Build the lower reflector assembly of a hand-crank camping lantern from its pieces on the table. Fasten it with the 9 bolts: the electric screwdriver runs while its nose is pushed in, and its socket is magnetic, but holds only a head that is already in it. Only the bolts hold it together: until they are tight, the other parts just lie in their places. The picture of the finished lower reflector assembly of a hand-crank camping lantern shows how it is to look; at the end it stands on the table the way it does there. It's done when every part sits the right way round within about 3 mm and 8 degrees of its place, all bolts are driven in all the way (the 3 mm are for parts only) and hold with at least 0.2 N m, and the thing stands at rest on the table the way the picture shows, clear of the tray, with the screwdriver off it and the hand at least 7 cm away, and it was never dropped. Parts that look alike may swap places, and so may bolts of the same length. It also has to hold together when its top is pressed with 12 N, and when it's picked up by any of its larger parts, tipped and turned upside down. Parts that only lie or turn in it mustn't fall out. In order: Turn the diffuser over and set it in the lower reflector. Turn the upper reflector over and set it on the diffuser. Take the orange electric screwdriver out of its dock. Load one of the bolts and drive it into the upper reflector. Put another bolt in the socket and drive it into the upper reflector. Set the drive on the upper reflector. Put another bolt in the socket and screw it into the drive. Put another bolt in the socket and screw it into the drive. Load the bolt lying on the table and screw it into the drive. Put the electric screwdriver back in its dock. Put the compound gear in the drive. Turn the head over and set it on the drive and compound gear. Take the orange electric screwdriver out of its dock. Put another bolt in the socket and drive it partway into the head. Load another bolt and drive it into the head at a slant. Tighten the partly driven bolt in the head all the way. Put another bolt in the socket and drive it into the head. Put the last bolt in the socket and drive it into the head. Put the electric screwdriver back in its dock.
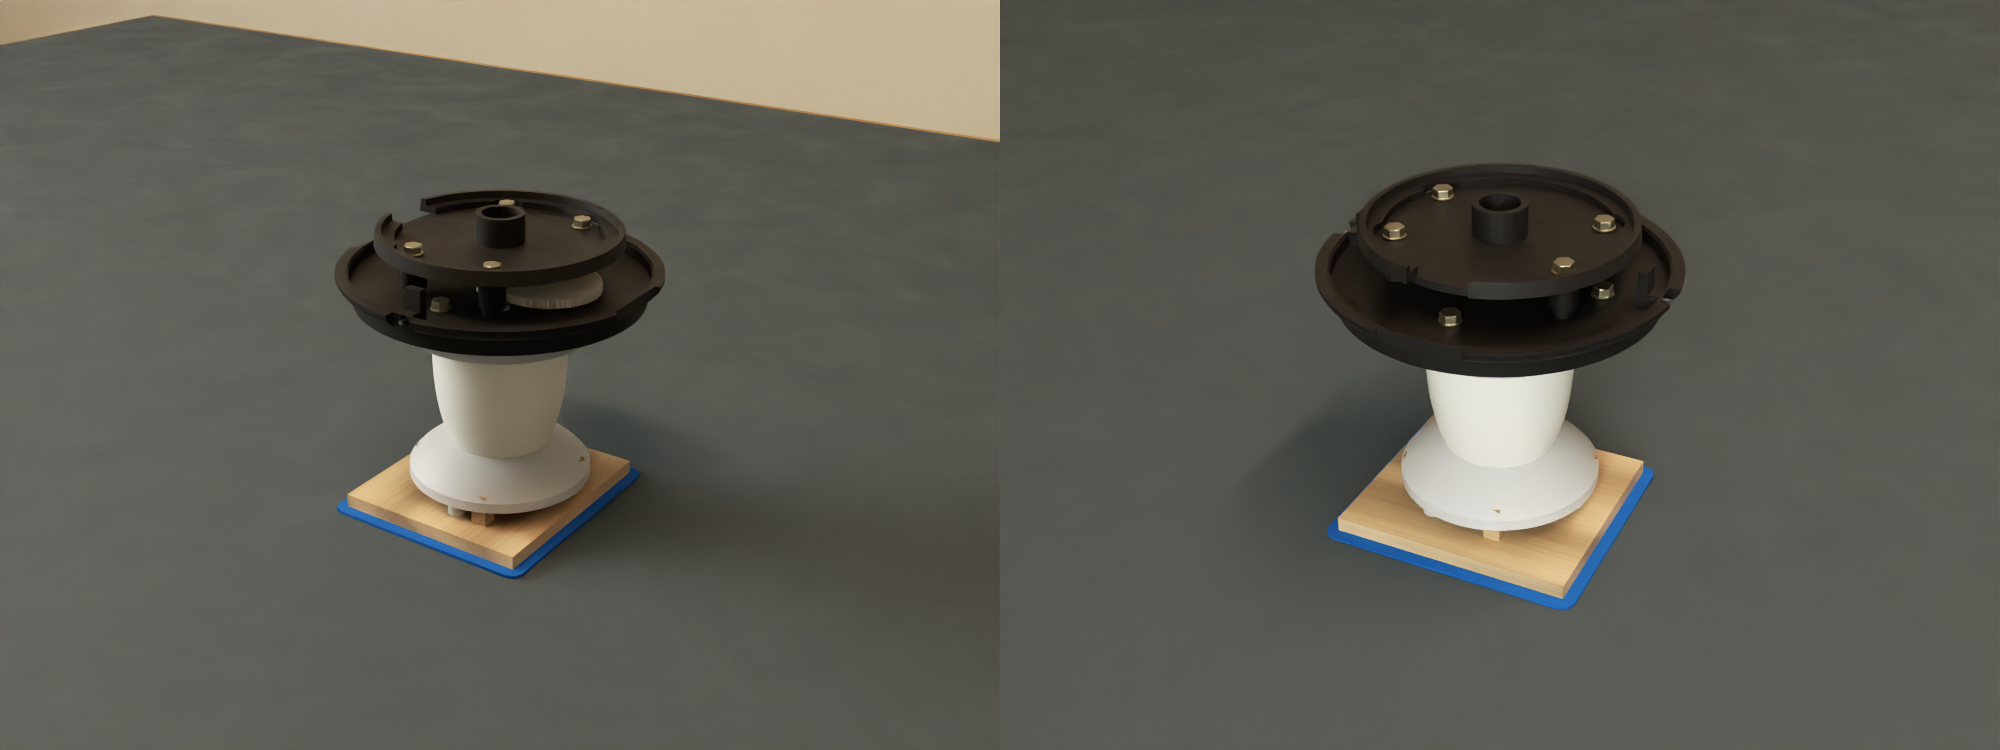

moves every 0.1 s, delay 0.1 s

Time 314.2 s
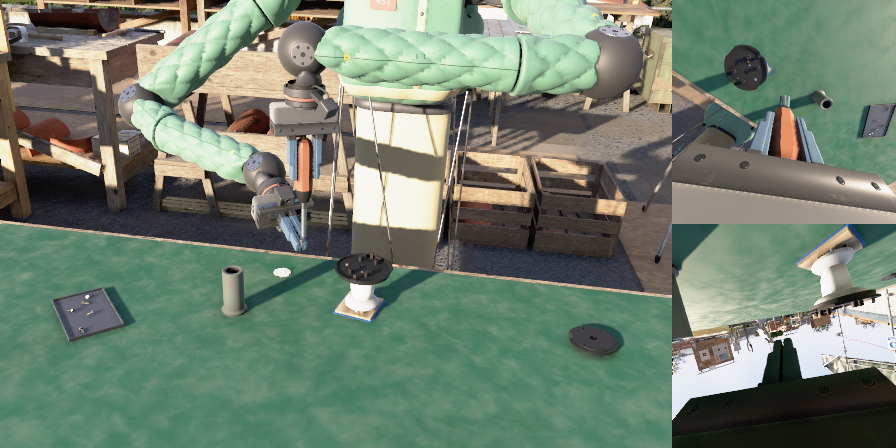C525 R488635511540533414591499542002e381607651 L488604509500600498404500474029e614548519

L500502501
L501502501
L501502501
L501497501
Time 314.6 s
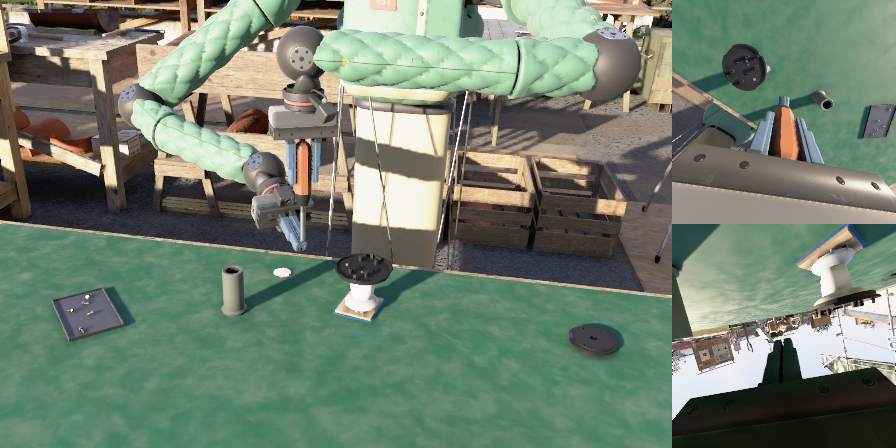C525 R488635511540533415591499542002e380607650 L488605509500600499404500474029e613549520

hold
hold
hold
hold
hold
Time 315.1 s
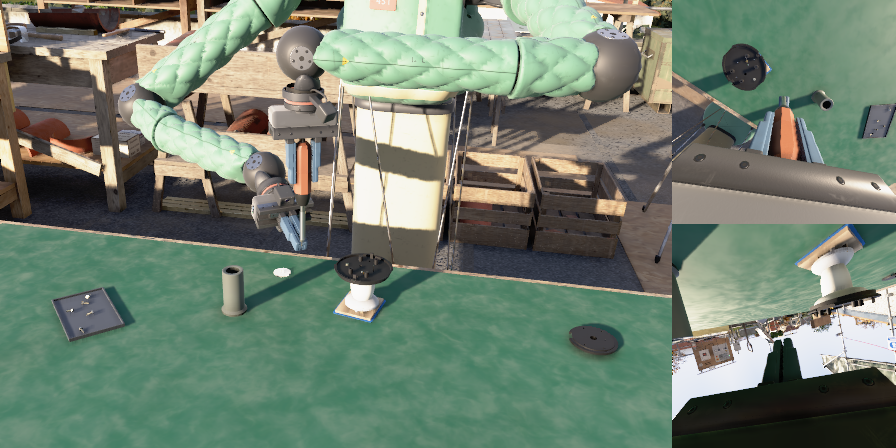C525 R488635511540533414591499542002e380607651 L488605509500600499404500474029e613549520

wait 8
L502498501
L501498502
L499498503
L499498501
L499498499
L501498499
